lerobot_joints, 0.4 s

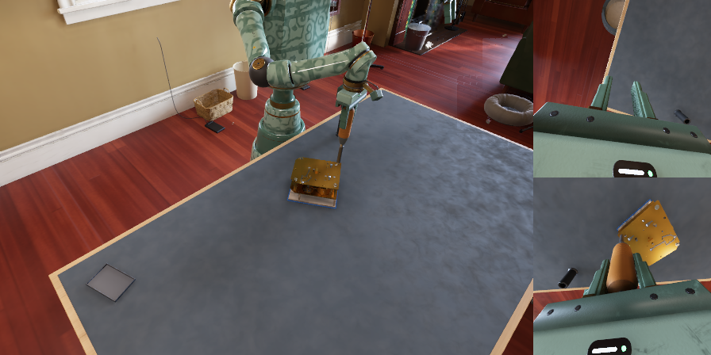R joints 62 31 -49 84 112 -138 -98, 525 -236 271, -1 0 -100, 13 -99 0, 37. L joints 89 70 -66 101 118 -122 74, 485 437 442, 30 14 -94, 10 -99 -12, 33. Torso joints 417. Base. Camera 1026 -1047 866, -54 50 -68, 68 74 0
{"right_j1.pos": 62.0, "right_j2.pos": 31.4, "right_j3.pos": -48.9, "right_j4.pos": 83.7, "right_j5.pos": 111.5, "right_j6.pos": -137.5, "right_j7.pos": -97.6, "right_grip.pos": 34, "left_j1.pos": 89.4, "left_j2.pos": 69.9, "left_j3.pos": -65.8, "left_j4.pos": 101.4, "left_j5.pos": 117.9, "left_j6.pos": -121.9, "left_j7.pos": 74.1, "left_grip.pos": 30, "t1.pos": 417.2, "forward.pos": 0.0, "left.pos": 0.0, "turn_left.pos": 0.0}

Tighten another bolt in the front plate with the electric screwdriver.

{"right_j1.pos": 61.9, "right_j2.pos": 31.4, "right_j3.pos": -49.0, "right_j4.pos": 84.1, "right_j5.pos": 111.5, "right_j6.pos": -137.5, "right_j7.pos": -97.3, "right_grip.pos": 24, "left_j1.pos": 89.3, "left_j2.pos": 70.0, "left_j3.pos": -65.8, "left_j4.pos": 101.5, "left_j5.pos": 117.9, "left_j6.pos": -121.8, "left_j7.pos": 74.0, "left_grip.pos": 30, "t1.pos": 417.2, "forward.pos": 0.0, "left.pos": 0.1, "turn_left.pos": 0.0}
